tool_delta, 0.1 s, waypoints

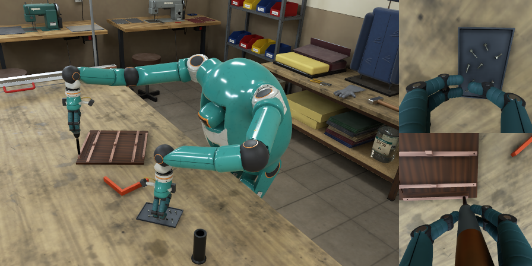R -499 733 1396, 0 100 -6, 9 -5 -99, 19, tips 0 -18 143, 12 17 145, -12 19 145. L -91 856 996, -2 100 -8, 27 8 96, 6, tips 0 12 129, 12 -11 131, -12 -11 130. Base. Camera 890, 2 47 88, 100 -5 0

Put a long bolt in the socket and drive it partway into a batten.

R480460507469517501485t500527486i500481492m500478491 L501500500500500500499t500500500i500500500m500501501 B500500500
